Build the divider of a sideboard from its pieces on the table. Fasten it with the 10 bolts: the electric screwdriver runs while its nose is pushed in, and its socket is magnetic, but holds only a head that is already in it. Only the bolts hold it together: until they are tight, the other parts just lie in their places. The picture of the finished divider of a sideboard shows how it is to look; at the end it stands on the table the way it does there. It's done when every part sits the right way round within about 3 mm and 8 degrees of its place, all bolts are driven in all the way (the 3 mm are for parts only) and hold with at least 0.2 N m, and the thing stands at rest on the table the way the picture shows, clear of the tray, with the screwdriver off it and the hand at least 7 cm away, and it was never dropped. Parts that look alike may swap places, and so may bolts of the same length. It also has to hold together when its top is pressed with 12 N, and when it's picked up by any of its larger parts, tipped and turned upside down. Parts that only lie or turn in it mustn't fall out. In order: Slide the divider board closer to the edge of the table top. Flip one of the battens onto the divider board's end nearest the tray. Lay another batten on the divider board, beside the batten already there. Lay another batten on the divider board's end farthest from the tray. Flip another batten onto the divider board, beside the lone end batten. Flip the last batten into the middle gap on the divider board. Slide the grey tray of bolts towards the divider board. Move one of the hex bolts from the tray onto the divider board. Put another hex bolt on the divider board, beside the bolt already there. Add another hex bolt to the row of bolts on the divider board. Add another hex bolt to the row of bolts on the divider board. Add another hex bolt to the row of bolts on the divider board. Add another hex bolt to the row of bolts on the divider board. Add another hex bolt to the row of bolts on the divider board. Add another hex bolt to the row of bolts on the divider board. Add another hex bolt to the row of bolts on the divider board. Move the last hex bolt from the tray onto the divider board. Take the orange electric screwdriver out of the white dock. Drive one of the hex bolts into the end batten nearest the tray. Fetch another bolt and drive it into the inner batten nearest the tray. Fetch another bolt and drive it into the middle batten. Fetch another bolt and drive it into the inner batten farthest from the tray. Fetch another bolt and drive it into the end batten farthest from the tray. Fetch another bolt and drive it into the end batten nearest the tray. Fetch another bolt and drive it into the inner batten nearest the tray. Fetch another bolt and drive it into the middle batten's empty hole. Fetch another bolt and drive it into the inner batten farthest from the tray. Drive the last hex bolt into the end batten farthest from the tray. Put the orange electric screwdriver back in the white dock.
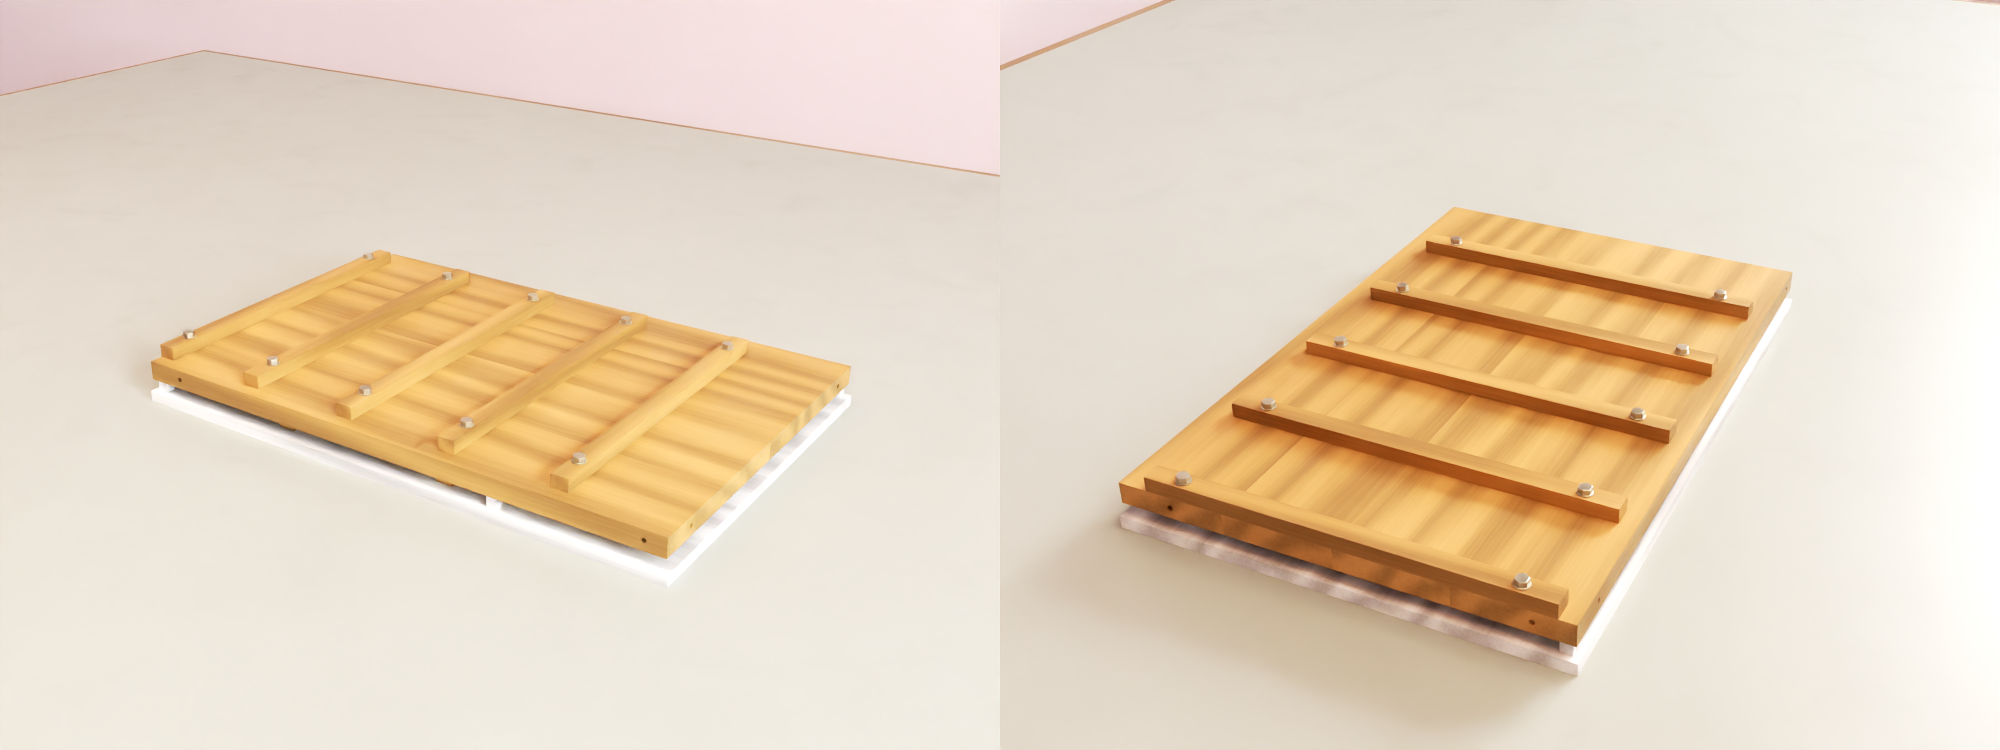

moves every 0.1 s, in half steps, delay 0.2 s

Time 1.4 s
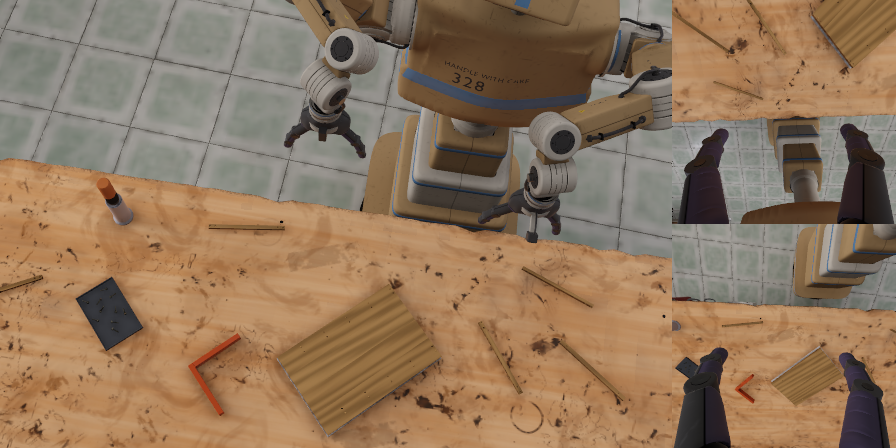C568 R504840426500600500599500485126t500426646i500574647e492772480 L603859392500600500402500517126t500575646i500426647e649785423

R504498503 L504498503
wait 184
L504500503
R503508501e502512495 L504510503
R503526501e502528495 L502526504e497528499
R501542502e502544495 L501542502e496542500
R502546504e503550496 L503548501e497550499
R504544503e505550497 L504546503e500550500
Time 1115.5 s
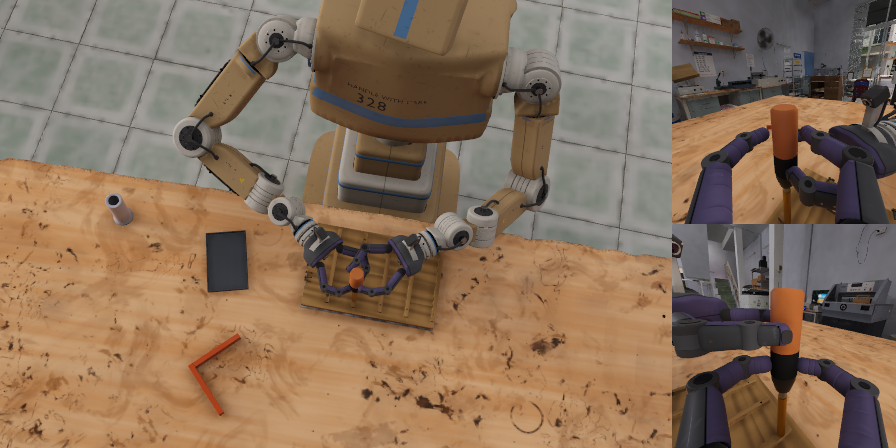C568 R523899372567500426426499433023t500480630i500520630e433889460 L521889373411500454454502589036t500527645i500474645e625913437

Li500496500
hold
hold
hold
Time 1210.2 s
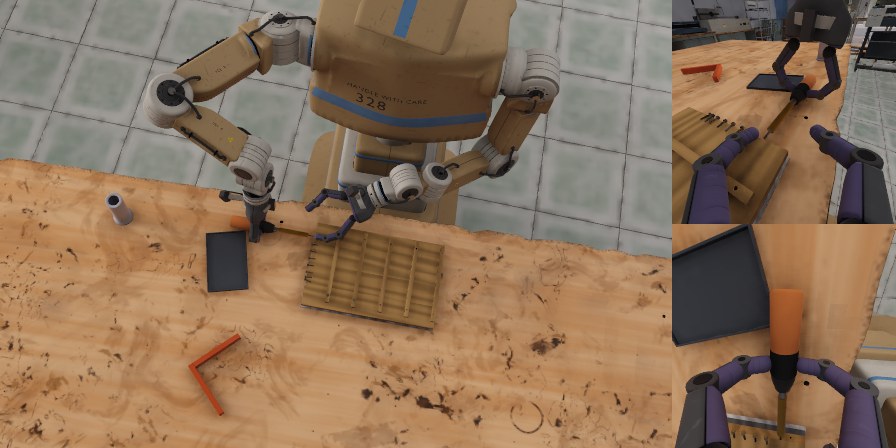C568 R466931419499599485519515597023t500480630i500520630e426838452 L499925420411536472471501596059t500538646i500463647e611922464

hold
hold
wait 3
R501494502
R501492502 L505494502
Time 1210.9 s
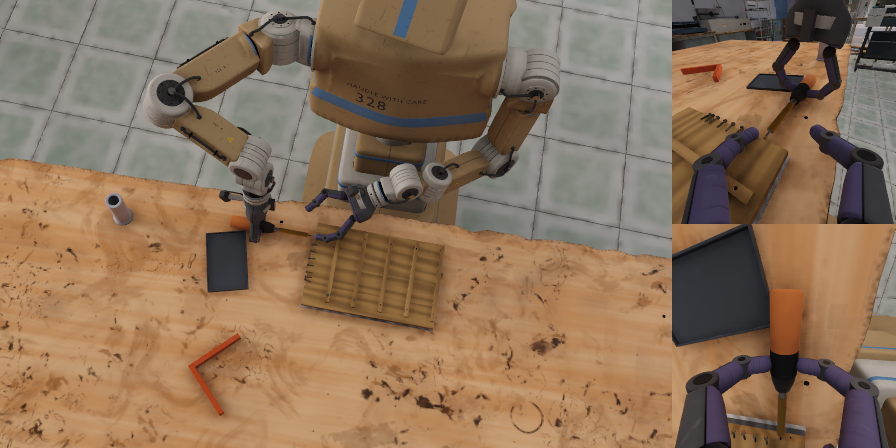C568 R466931419499599485519515597023t500480630i500520630e426838452 L499925420411536472471501596059t500538646i500463647e611922464

R499486503 L509490504
R497476504 L514486506
R497466504500502500500 L519484506
R500454500499504498500 L522476509
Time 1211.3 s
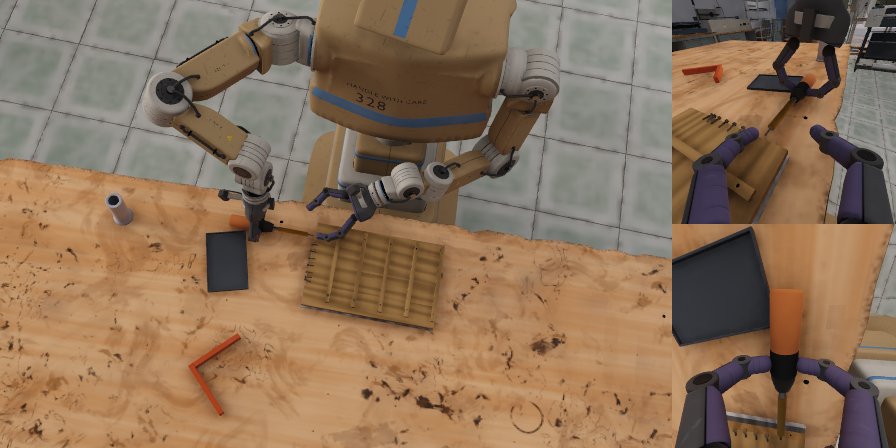C568 R466930419499599485519515597023t500480630i500520630e426837453 L500924420411536473471501596059t500538646i500463647e611922464

R507448496499510494500 L525472510
R518448491500520487500 L525472510
R526456485499530480500 L522472509
R531462478498538474500 L521468507
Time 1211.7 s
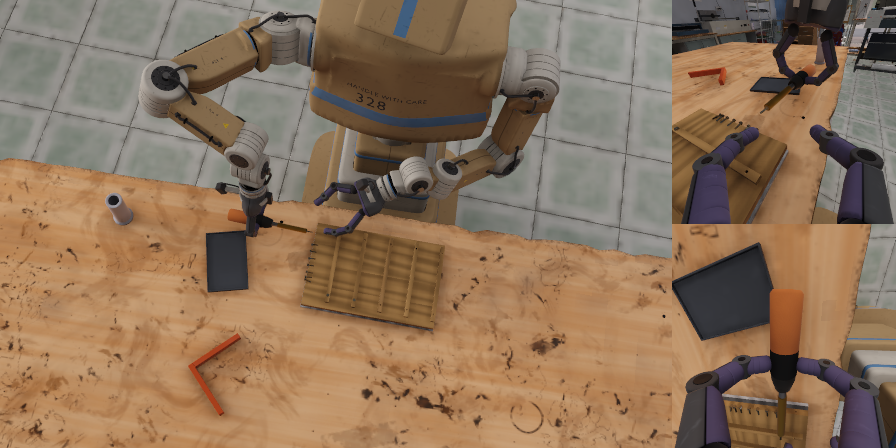C568 R466921418502599485526514596023t500480630i500520630e424833456 L505920422411536472471501596059t500538646i500463647e614923464

R534468474496544470500 L521468505
R537472475498544470500 L519472502499500503500
R539472476500544469500 L520476495
R537474477503544467500 L524478486497498504500
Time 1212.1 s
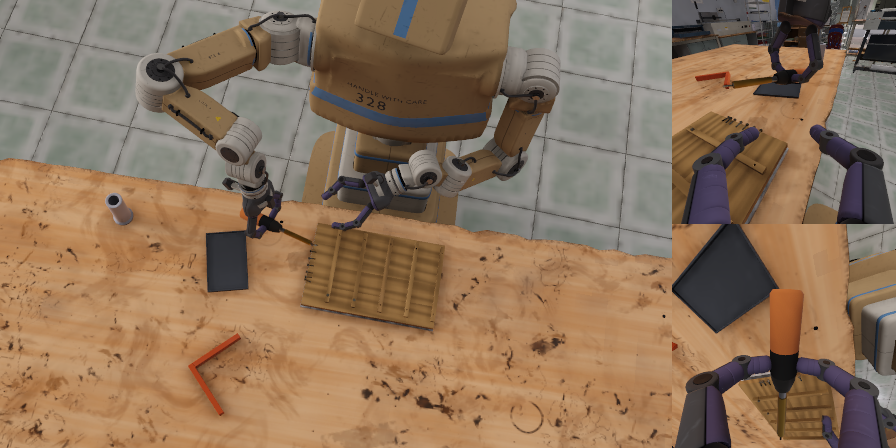C568 R473914413516597480555508583023t500480630i500520630e422832459 L509913423411536472471501596059t500538646i500463647e616922463

R534474478503542467500e490508512 L525480478498498505500
R534476478505542466500 L523480475498498505500e521494471
R535478480507542465500 L523480475498498505500
R534480478509542464500 L524482472496496506500
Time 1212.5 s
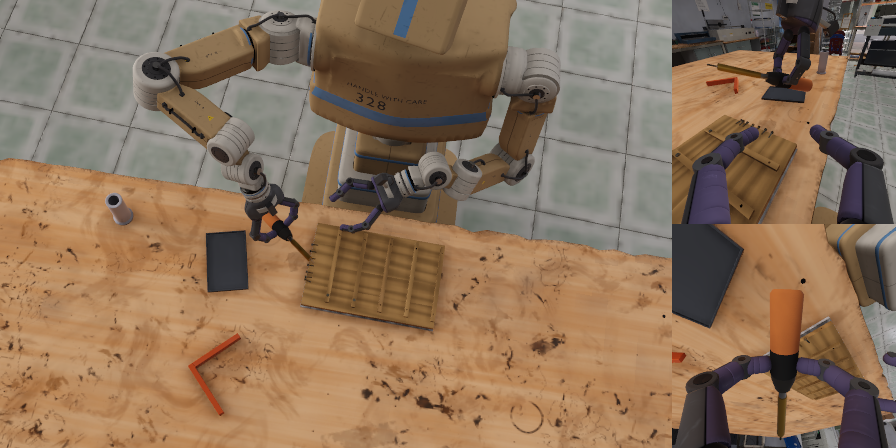C568 R481908407532591475579490561023t500480630i500520630e420834461 L514909419410533471469501595059t500538646i500463647e619921459

R534480478510540466500 L522480473496496506500
R535482480511540465500 L523480475498498505500
R534482478511540465500i500479487 L525480474498498505500
R536482477513538464500 L523482475496498506500
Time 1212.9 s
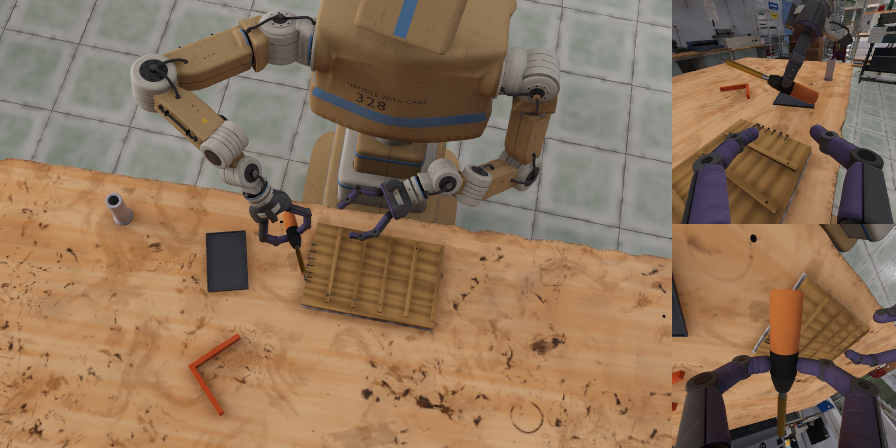C568 R489905402546583469587464532023t500480630i500520630e419838463 L518905413410529468467502594059t500538646i500463647e624920455

R537482477515536463500t500514492 L520482477496498506500
R536484477515536463500 L521482476498496505500
R535484476517536462500e502518495 L523484475498496505500
R536484477517534462500 L523484475496498506500
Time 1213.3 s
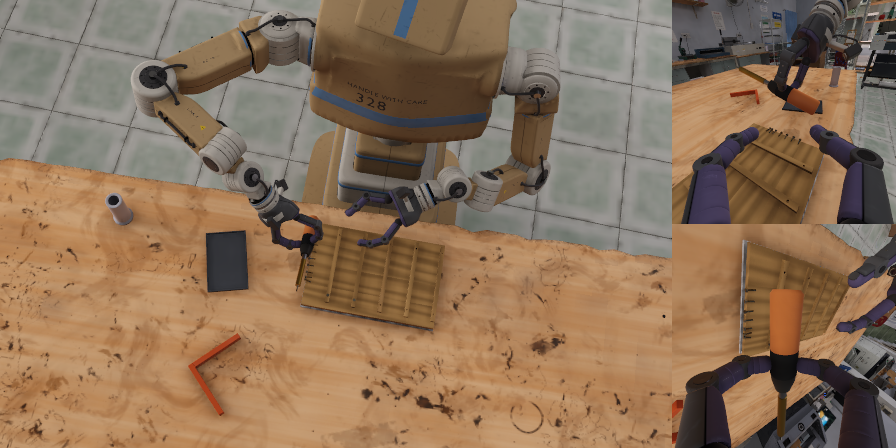C568 R497902397557573462579439502023t500480630i500520630e418843462 L523901407409524466465502594059t500538646i500463647e628919451

R537484479519532461500 L521484476496498506500t500499500i500502499
R536486482520532461500 L523484475498496505500i500501500
R535488485520532461500 L523482475498496505500
R537490484520530461500 L522482478496498506500i500499500
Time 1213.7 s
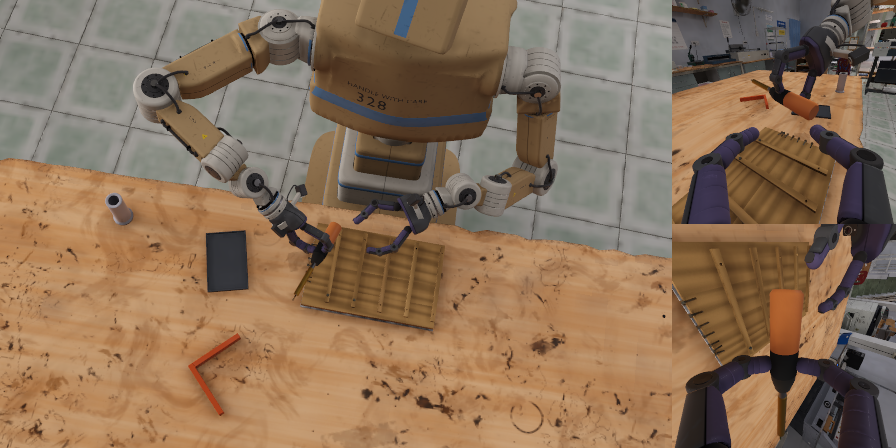C568 R505899391566561456555421473023t500480630i500520630e418848461 L527898401409520464463502593058t500538646i500464646e632917449

R536490482520528461500 L520482478496498506500
R535490480521528458500 L521482476496496506500
R535492480521528458500 L521484476498496505500
R535492480521526458500e514532484 L520484474498496505500
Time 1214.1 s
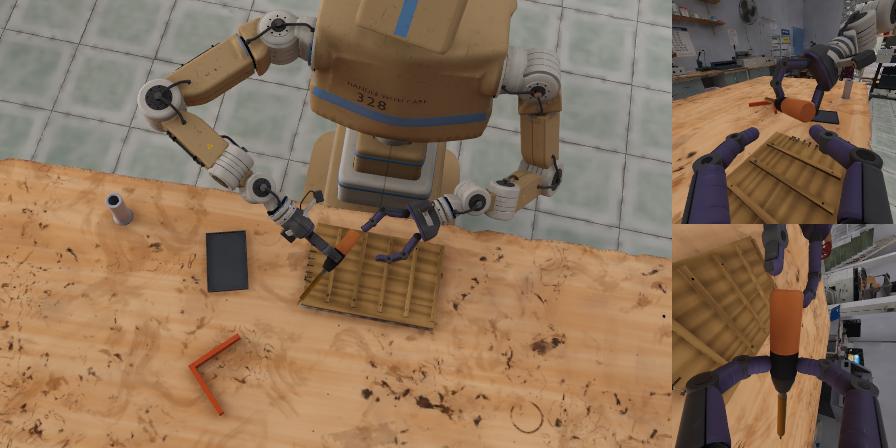C568 R512897386572548449521416451023t500480630i500519630e420855459 L532895395409515461461502592058t500538646i500463646e635916448

R533490481521522462500 L520484477498498505500
R520492490513512478500 L513488487
hold
hold
